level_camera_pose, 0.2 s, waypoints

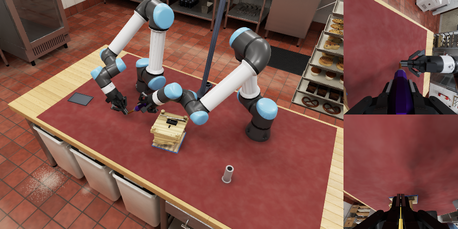R -268 1042 1100, 52 80 -30, 51 -1 86, 1. L -147 932 1027, -61 70 37, -59 -72 36, 30. Camera 1143, 1 70 72, 100 -2 0
R433760525552580470551499586001 L463733507439570537441428536030

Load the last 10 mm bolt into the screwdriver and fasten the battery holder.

R433760525552580469552499586000 L463734507438569537441428536020
